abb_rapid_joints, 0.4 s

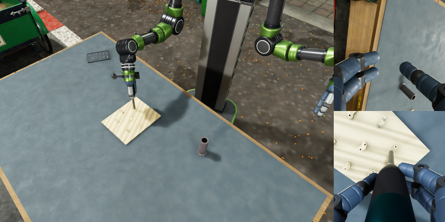R joints 11 5 99 28 -72 138, 551 -260 134, 2 2 -100, -87 -50 -3, 20, tips 0 -20 145, 12 19 146, -12 16 146. L joints 68 1 112 70 -86 114, 400 542 257, 54 -8 -84, 82 -15 55, 26, tips 0 22 146, 12 -21 147, -12 -21 147. Torso joints 699. Base. Camera 1194 251 992, -56 -28 -78, -44 90 0
T_ROB_R: MoveAbsJ [11.1,4.9,98.9,27.5,-72.4,138.1], vmax, fine, tool0;
T_ROB_R: g_MoveTo 20.3;
T_ROB_R: Set_thumb [0.0,-19.8,144.6];
T_ROB_R: Set_index [11.5,18.9,145.8];
T_ROB_R: Set_middle [-11.5,16.5,145.9];
T_ROB_L: MoveAbsJ [68.3,1.3,111.7,70.1,-86.0,114.3], vmax, fine, tool0;
T_ROB_L: g_MoveTo 25.8;
T_ROB_L: Set_thumb [0.0,22.1,145.7];
T_ROB_L: Set_index [11.5,-20.9,146.8];
T_ROB_L: Set_middle [-11.5,-20.7,146.7];
Set_torso [698.5];
Set_base [0.0,0.0,0.0];

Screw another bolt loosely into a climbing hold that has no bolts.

T_ROB_R: MoveAbsJ [10.9,4.7,99.4,27.3,-72.6,138.4], vmax, fine, tool0;
T_ROB_R: g_MoveTo 5.6;
T_ROB_R: Set_thumb [0.0,0.5,136.7];
T_ROB_R: Set_index [11.5,0.9,137.9];
T_ROB_R: Set_middle [-11.5,0.0,139.0];
T_ROB_L: g_MoveTo 26.0;
T_ROB_L: Set_thumb [0.0,22.2,145.6];
T_ROB_L: Set_index [11.5,-20.2,146.8];
T_ROB_L: Set_middle [-11.5,-20.7,146.6];
Set_base [0.0,-0.1,0.0];
